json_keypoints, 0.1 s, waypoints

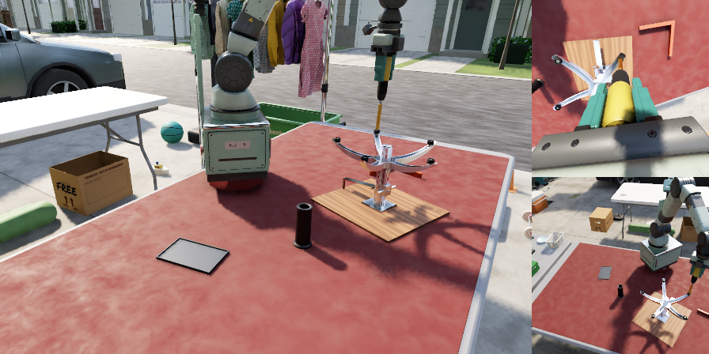R 446 -135 372, 1 0 -100, 86 51 0, 34. Camera -134 -1239 548, 18 90 -40, 98 -19 1
{"arm": {"points": [445.4, -134.8, 491.9, 422.8, -149.0, 371.8, 469.6, -121.6, 372.1]}}

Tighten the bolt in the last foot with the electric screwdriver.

{"arm": {"points": [445.4, -134.8, 485.9, 437.6, -140.4, 365.9, 454.8, -130.2, 366.0]}}
